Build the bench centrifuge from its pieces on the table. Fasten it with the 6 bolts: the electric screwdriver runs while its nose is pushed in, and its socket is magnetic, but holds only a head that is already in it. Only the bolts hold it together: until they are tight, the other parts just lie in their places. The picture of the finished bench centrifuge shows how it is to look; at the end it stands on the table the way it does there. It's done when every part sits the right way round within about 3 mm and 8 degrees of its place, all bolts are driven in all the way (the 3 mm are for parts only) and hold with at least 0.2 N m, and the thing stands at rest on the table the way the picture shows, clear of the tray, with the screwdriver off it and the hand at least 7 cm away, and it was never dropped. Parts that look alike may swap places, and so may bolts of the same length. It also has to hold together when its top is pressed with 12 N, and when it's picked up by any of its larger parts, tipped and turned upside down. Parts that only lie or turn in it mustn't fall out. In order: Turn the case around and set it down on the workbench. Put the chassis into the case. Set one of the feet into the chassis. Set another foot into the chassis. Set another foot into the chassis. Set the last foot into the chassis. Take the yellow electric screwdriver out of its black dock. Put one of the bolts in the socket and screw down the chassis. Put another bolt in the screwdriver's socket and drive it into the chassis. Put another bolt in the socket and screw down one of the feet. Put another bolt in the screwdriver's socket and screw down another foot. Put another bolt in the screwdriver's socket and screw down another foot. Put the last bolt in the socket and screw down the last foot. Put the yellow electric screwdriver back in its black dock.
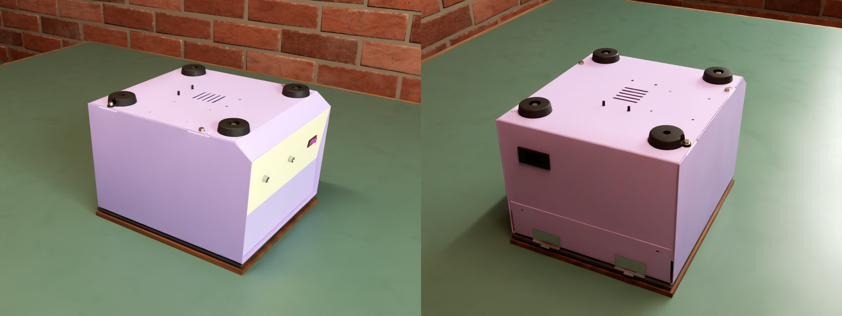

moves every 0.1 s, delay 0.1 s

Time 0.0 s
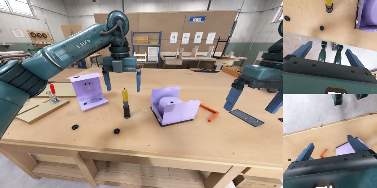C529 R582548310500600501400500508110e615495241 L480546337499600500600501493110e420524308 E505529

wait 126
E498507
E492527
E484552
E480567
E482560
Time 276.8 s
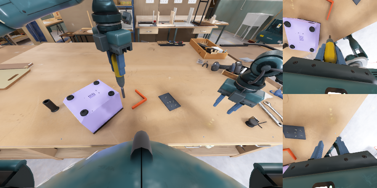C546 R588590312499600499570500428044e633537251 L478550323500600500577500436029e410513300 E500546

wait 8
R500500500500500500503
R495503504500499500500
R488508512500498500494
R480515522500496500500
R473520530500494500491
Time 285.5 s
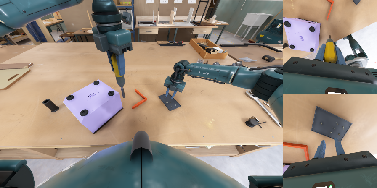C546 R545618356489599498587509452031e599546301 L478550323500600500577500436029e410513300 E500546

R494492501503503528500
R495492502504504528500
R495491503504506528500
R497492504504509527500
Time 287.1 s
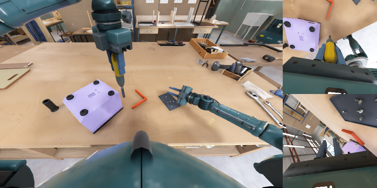C546 R544609365433521571465576445021e619578264 L478549323500600500577500436029e410513299 E500546

R506507504489526505500
R507508503486525504497
R507509502484523502507
R506511500482522501500
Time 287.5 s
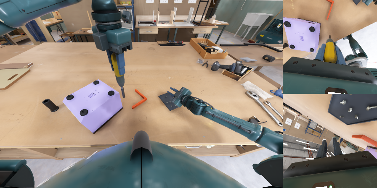C546 R547612368462529588440564452018e617580265 L478549323500600500577500436029e410513300 E500546

R505511499479520500500
R505511498477518499500
R504511498476515498500
R503512497474513499503
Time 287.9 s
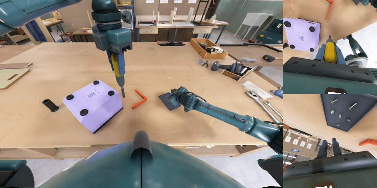C546 R549617368487555583426550456018e613578274 L478549323500600500577500436029e410513300 E500546

R502511495473511499500
R502510494472509499496
R501509494472506500500
R500508494471504501500
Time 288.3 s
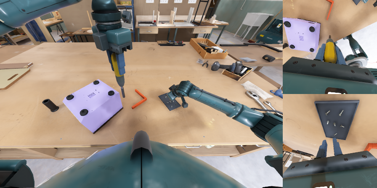C546 R551622367501583556419534452017e606575284 L478549323500600500577500436029e410513299 E500546

R500507493471502502500
R499506493473501502500
R499505494477500502500
R499503495483500501500
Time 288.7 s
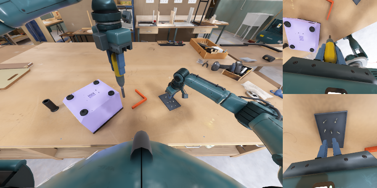C546 R551626364501598518417510446017e596573294 L478549323500600500577500436029e410513299 E500546

R500502497491500501500
hold
hold
hold
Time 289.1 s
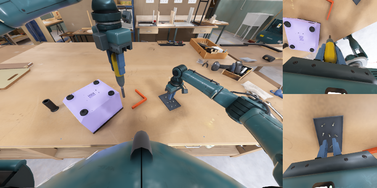C546 R551627363499600502417500445017e591571298 L478549323500600500577500436029e410513299 E500546

hold
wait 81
R500501500500500500496
R500506499500498500500
R500511499500496500496
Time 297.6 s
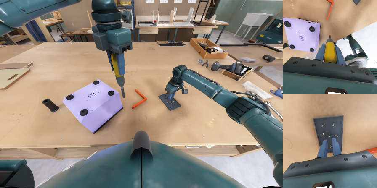C546 R551628363499600502417501445014e591572298 L478549323500600500577500436029e410513299 E500546

R500515499500495500500
R500515500500496500500
R500512499
R500508500500499500500
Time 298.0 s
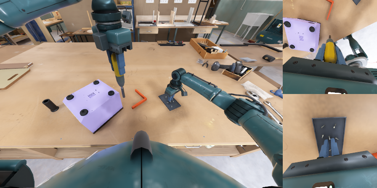C546 R551633363499600502420500440010e590574297 L478549323500600500577500436029e410513299 E500546

R500506500
R500504500
R500502500
R500501500500500500491
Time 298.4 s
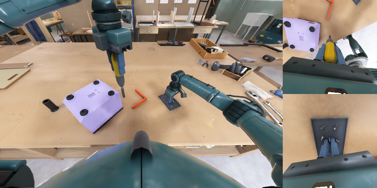C546 R551636363499600502421500439010e590575297 L478549323500600500577500436029e410513299 E500546

hold
hold
hold
hold
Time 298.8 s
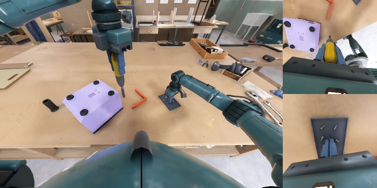C546 R551636363499600502421500439002e590575297 L478549323500600500577500436029e410513300 E500546

hold
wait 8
R500499500
R501493500
R500486500501498499500
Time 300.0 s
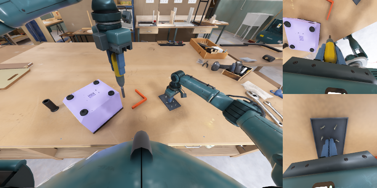C546 R550636362499600502421500439002e590575297 L478549323500600500577500436029e410513299 E500546

R498479500505493496500 L501499499
R494476499509487493500
R492476498512482490500
R491477497514478489500 L501500500
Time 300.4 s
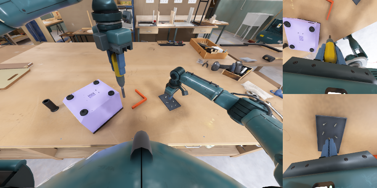C546 R549627362505599512430512430002e593572297 L478549323500600500577500436029e410513300 E500546

R489479496515477488500e512490498
R487481494515477488500 L501499500
R486483493514477488500 L501498500
R484484492513476488500 L501499500
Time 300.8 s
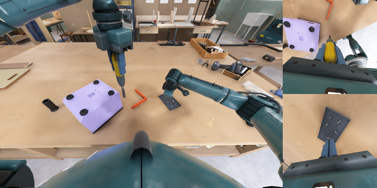C546 R543617360514592537461539417002e597568296 L479549323500600500577500436029e411513300 E500546

R482485492513476488500 L501500500
R480486492513477488500 L501500500
R478487491513477488500 L501499500
R478488491513476487500 L501499500
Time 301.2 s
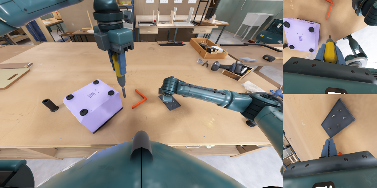C546 R535611356513580559500559420002e599566296 L479549323500600500577500436029e411513300 E500546

R478489490513476487500 L501499500
R478489490513477487500 L501499500
R477489490513476487500e499492503 L501499499500499500500
R476490489512476487500 L501499499
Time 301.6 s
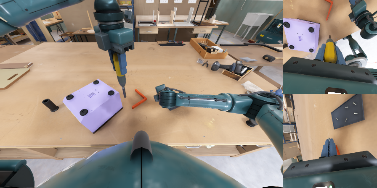C546 R525606351503564576538570440002e598565296 L480549323500600500577500436029e411513300 E500546

R476491488512477487500 L501500499
R475490487513477487500 L501500500
R476490487513476487500 L501500500
R477491487513476487500
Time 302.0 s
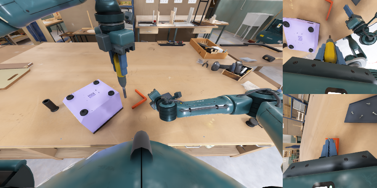C546 R515603345486550585568568471002e598562298 L480550323500600500578500437029e411513300 E500546

R476491486514477487500 L501500500
R475491485514477487500e498490504
R475491485514477488500 L501499500
R475492485514477488500 L502499500
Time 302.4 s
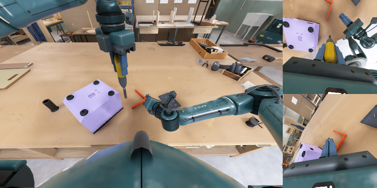C546 R505600339464537586583555511002e597559299 L480550323500600500578500437029e412513300 E500546

R474492484514477488500
R473492484514477488500 L501499500
R473493483515477489500e495486507
R473493483516477490500 L501498499
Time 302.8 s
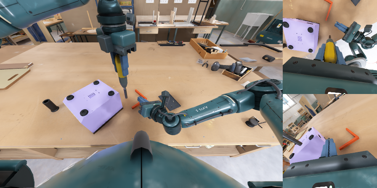C546 R494597331442528577581533549002e596555301 L481551323500600500578500437029e412513301 E500546

R474493482516477490500
R475492482515478490500
R480495484513481492500
R485497489510486495500
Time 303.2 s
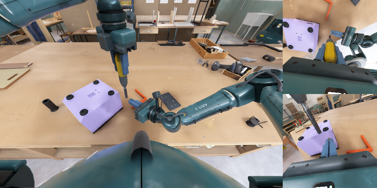C546 R484593324423522560562507578002e593548304 L481549323500600500578500437029e412512301 E500546

R492498494505493497500
R498499498501498499500
hold
hold
